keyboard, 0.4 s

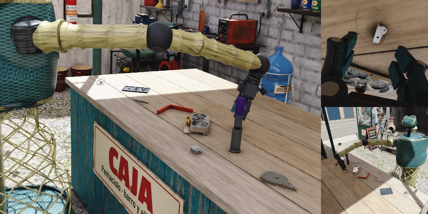R 381 568 1778, -29 96 1, -1 0 -100, 66. Base. Camera 643, 2 30 95, 100 -6 0

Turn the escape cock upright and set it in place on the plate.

> f4 w1 q1
